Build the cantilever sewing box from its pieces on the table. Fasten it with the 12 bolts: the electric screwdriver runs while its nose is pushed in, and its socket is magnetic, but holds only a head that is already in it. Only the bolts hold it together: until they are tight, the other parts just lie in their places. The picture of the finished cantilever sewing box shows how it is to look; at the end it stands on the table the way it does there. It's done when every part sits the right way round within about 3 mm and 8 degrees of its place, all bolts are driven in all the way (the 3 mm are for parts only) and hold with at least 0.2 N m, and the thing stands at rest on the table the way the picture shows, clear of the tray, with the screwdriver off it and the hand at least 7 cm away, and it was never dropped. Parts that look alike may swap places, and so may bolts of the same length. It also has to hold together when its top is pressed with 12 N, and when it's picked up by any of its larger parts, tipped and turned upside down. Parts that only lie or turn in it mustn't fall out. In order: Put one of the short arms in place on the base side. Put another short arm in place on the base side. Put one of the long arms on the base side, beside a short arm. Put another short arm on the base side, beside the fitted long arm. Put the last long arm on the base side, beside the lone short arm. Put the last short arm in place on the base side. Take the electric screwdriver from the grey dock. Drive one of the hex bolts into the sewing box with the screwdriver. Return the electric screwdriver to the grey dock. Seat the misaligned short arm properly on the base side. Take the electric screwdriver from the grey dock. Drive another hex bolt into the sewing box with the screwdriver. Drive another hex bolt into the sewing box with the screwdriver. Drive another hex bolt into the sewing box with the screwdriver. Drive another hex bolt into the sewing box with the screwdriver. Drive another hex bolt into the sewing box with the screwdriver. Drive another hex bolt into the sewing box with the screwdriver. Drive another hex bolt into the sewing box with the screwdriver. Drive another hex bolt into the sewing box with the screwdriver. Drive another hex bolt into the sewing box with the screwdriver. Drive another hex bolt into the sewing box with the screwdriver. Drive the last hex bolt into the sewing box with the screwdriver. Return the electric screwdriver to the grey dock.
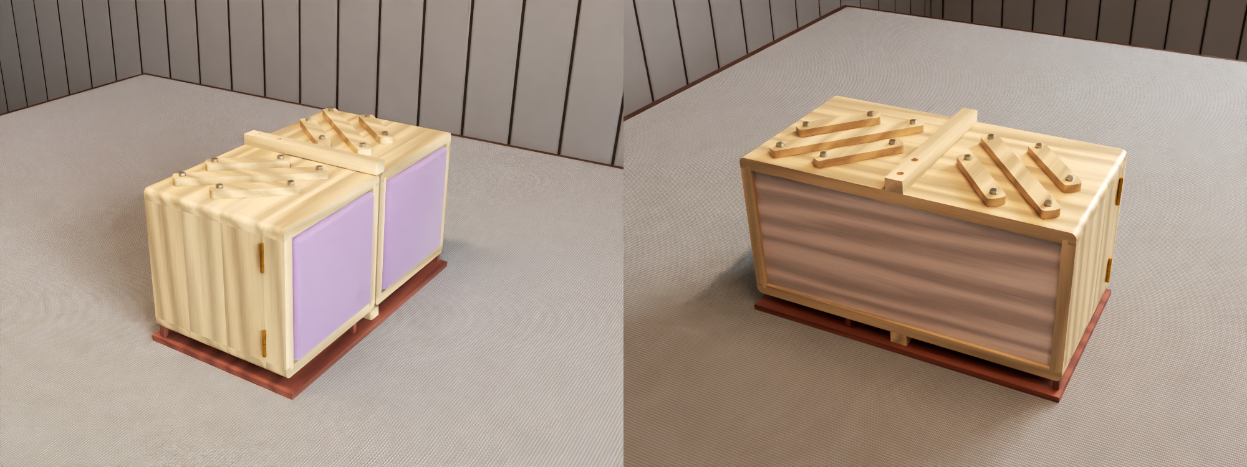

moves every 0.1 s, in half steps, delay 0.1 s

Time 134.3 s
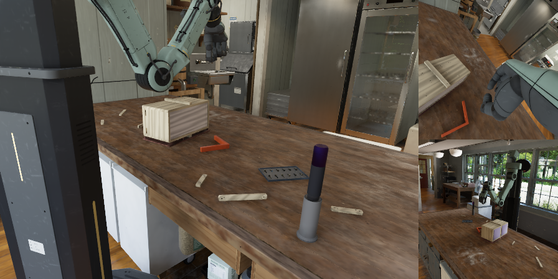C519 R505518548500600500533500594002t522539627i525568628m508552588r487548578e457525480

Rt499497503i498511505m500501503r500500503
hold
Rt499494504i498510505m500500503r500500504
Rm500500502
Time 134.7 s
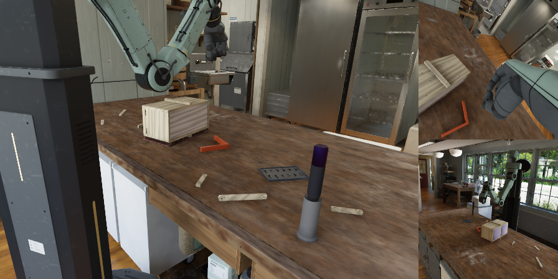C519 R505518548500600500533500594000t522543626i525569629m508552588r487548578e457525480

Rm500500501
Rt500500501
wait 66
R500502496t500498500i500501500
R509518470502510501500t500495500i499505500
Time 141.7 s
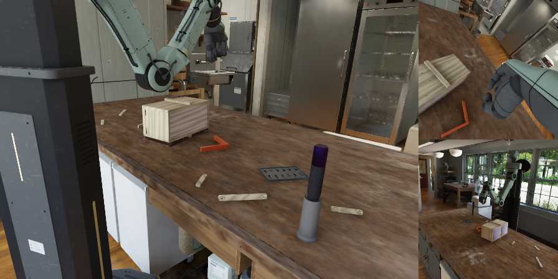C519 R505518548500600500533500594002t522541629i524572631m508552590r487548580e457525480

R521536440501520503500t500492501i499508500
R523548422501526506500i499506500
R521552417502528504500t500496500
R522554415502530504500
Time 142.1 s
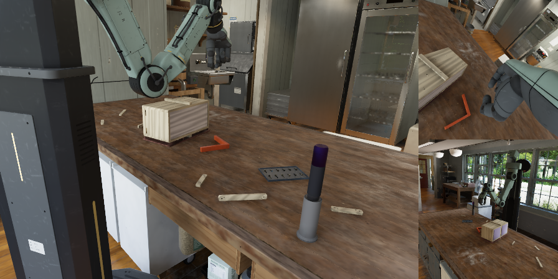C519 R508525537498600501545500589013t522534629i523579631m508552590r487548580e453529471

R522554415502530504500
R522554415502528504500
R518554415501530503500
R512554416501530503500
